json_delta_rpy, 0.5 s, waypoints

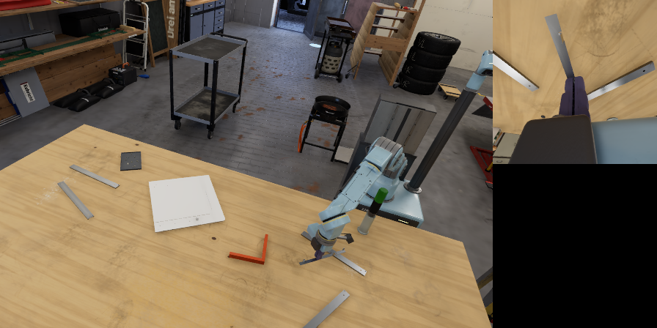R 657 -249 839, 0 0 -100, -76 -65 0, 1. Base. Camera 1406 -380 1691, -79 -19 -58, -32 94 12

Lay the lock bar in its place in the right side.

{"arm": {"position": {"x": -6.6, "y": -31.1, "z": 0.1}, "rotation": {"roll": -0.2, "pitch": -0.2, "yaw": -2.3}, "grip": 0.00}, "base": {"forward": 0.0, "left": -0.1, "turn_left": 0.0}}
